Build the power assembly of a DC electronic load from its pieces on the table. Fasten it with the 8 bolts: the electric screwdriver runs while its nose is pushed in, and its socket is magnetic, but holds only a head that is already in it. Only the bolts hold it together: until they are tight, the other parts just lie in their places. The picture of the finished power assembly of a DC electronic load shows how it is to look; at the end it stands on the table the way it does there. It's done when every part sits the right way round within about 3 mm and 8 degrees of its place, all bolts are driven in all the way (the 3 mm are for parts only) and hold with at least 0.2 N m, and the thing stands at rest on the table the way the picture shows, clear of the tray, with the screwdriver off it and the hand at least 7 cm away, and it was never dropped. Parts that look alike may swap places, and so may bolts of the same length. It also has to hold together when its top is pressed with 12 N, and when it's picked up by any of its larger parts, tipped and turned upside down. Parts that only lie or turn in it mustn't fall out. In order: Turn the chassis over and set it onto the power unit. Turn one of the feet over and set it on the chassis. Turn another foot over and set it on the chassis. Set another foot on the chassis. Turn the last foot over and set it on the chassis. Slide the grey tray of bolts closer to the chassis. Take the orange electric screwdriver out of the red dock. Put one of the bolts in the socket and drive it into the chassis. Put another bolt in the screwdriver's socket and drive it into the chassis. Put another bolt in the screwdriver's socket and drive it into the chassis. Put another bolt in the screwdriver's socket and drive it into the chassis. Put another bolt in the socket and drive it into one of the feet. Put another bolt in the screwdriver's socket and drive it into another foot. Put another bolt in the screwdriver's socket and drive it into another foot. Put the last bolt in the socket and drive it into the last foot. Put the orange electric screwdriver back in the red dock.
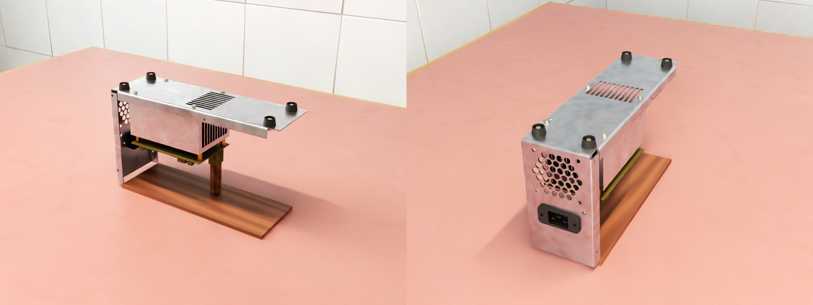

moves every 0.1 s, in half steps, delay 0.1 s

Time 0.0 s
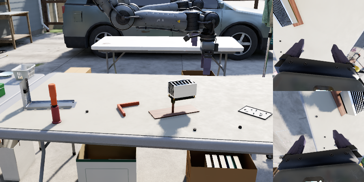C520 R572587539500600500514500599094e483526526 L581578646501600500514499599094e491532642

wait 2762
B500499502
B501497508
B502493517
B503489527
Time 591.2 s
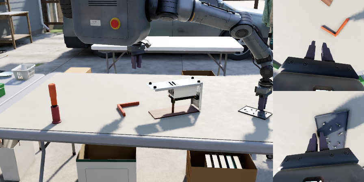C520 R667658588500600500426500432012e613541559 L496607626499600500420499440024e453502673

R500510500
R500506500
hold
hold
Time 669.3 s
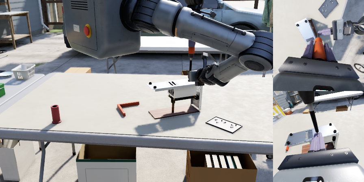C520 R562603571481531593598501520002e585544441 L563565571499600500477500403035e500477608

R500498500 L500500500
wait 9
R500498500502500501500
hold
hold
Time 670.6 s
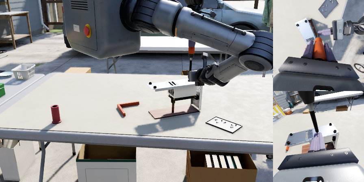C520 R562603571481531593598501520002e585544441 L563565571499600500477500403035e500477608

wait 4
L499500502
hold
L501502502500484500500
L501502498500460500500e502504499
L501500498500446500500e500494494
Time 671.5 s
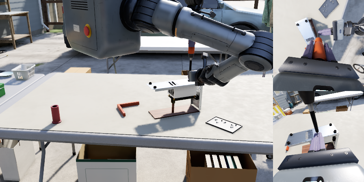C520 R562603571481531593598501520002e585544441 L563565572499600500486499401035e501478609

L501500498500442500500
L500500500500442500500e501502502
L501500502500442500500e497494497
L499500502500440500500
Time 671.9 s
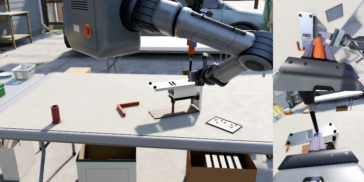C520 R562603571481531593598501520001e585544441 L563565571499600500525500403035e501477608

L500500500500440500500
L502500501500444500500e500500500
L502500501500446500500e498490493
L500500500500448500500
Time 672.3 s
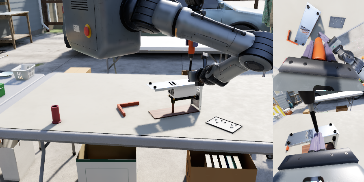C520 R562603571481531593598501520002e585544441 L563565571499600499565500424035e501478608

L500500500501452498500e502500501
L499500502500454500500e497490495
L499500502500456500500
L500498500502458501500
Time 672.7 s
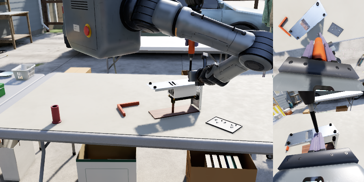C520 R562603571481531593598501520002e585544441 L563565572500600499589500454035e500477608

L500496500502462501500
L500496500500474500500
L499496502500488500500
hold
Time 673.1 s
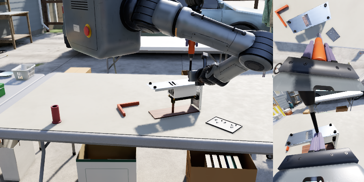C520 R562603571481530593598501520001e585544441 L563565572500600500598500479035e501478609

hold
hold
L500496500
hold
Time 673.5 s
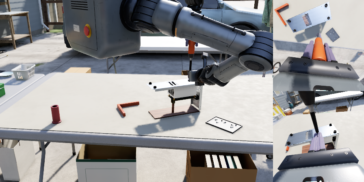C520 R562603571481530593598501520002e585544441 L563565572500600500598500481035e501478609

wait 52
L500498500
R500504500498500499515 L500500500
R500502500498500499510
hold
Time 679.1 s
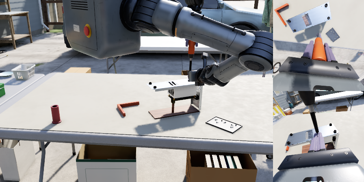C520 R562603571481531593598501520004e585544441 L563566572500600500598500480035e501479609

hold
R500500500
R502500494
R503502488 L500496500
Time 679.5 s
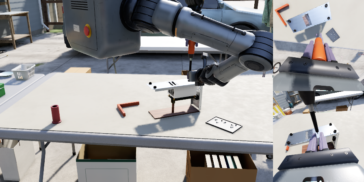C520 R562603571481531593598501520012e585544441 L563566572500600500598500480035e501478609

R506502479
R508504469498498499500 L500496500
R513514466490492497500 L499496502
R519526468483486495500 L497498503
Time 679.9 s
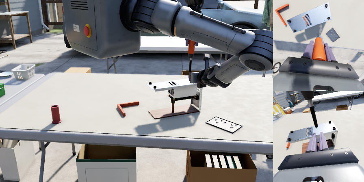C520 R564605564479534592598501522012e583541436 L563565572500600500598500480035e501478609

R527538474471478491500e515468514 L487504509
R532548479462470488500 L474514514
R537554485457466483500 L462528521
R539558485454462478500 L450538524e474512545
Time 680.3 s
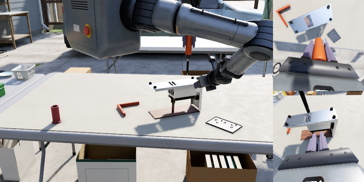C520 R570613560468555577592500538012e586536440 L559568574500600500598500481035e499479612

R540560488453462473500 L451544522498500499500
R544560489456462472500e530464615 L460544521
R547558487459460469500 L473536516
R549556488460460463500 L486528507
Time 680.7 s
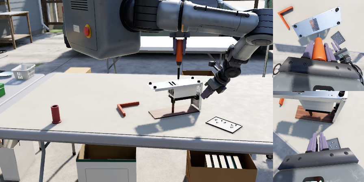C520 R579627557464582544577500563012e593530460 L549577579501600499598499480035e494483621

R549556488463462459500 L493520502
R549552488465462458500 L498512501
R552550491470462457500 L499504502
R551550493472464456500
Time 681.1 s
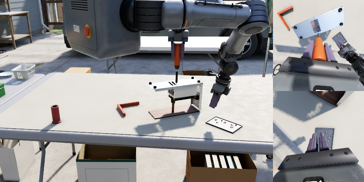C520 R590638554483598512556500583012e594525484 L548582579500600499598500480035e494486623

R543552495479468462500
R534554496485474469500
R523550498491484479500
R512542501497492489500
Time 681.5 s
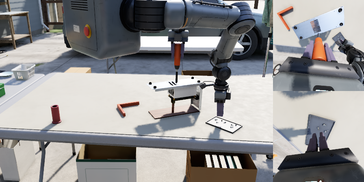C520 R599650552508600496536500593012e589528501 L548582579500600499598500480035e494486623

R504530501499496496500e493532504
R500522500
R500512500
R499504502501500498500
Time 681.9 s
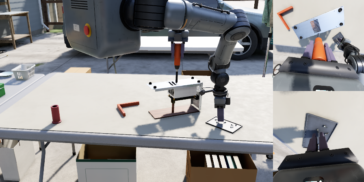C520 R600656552511599496534500594012e587534504 L548582579500600499598500480035e494485624

hold
hold
hold
hold
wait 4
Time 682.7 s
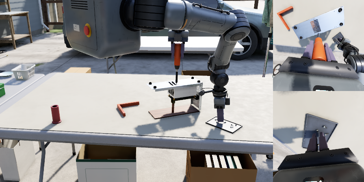C520 R600656552512599496534500594012e587534504 L548582579500600499598500480035e494485624

hold
hold
hold
hold
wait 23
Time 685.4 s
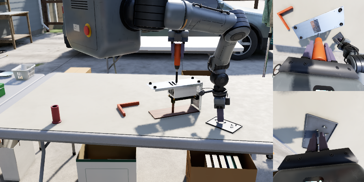C520 R600656552512599496534500594012e587534504 L548582579500600499598500480035e494485624

hold
hold
hold
hold
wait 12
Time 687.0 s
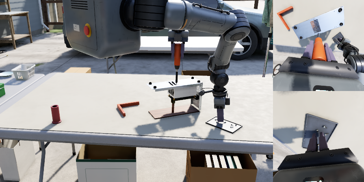C520 R600656552512599496534500594012e587534504 L548582579500600499598500480035e494485624

hold
hold
hold
hold
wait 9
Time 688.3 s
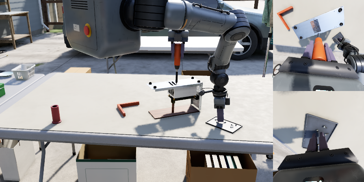C520 R600656552512599496534500594012e587534504 L548582579500600499598500480035e494485624

hold
hold
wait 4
L501500502
L502502507
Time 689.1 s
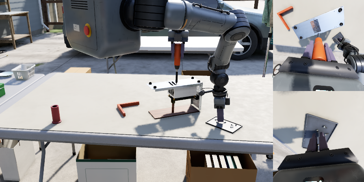C520 R600656552512599496534500594012e587534504 L548582579500600499598500480035e494485624

hold
L499502502
L500504500
L500506500
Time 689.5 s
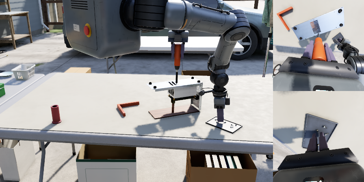C520 R600656553512599496534500594012e587534504 L548583580500600499598500480035e494486624

hold
L501500502
L499500502
L496500501
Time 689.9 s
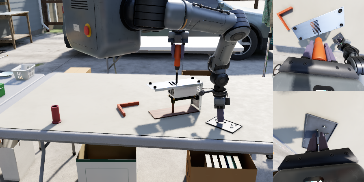C520 R600656552512599496534500594012e587534504 L548583580500600499598500480035e495486624

L497500497
R500500500 L497500495
L500502494
L503502497
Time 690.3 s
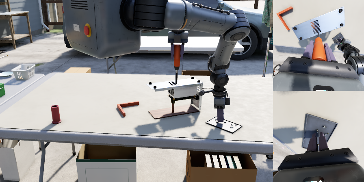C520 R600656552512599496534500594012e587534504 L548583580501600500598499480035e495486624

L504498501
L505498503
hold
L500500500
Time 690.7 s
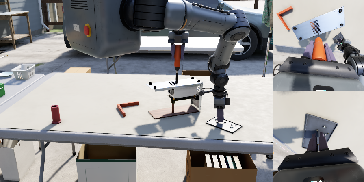C520 R600656552512599496534500594012e587534504 L548584580500600499598500480035e495487624

L498498499
hold
L500498500
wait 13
L500500500
L500504500
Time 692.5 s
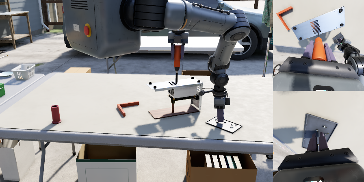C520 R600656552512599496534500594012e587534504 L548584580500600499598500480035e495487624

L500506500
L502506501
L502506501
L500508500
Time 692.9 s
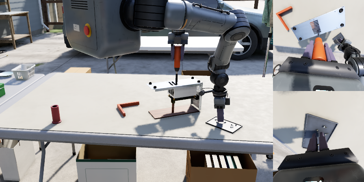C520 R600656553512599496534500594012e587534504 L548585580500600499598500480035e495487624

L500510500
L500510500
hold
L500508500
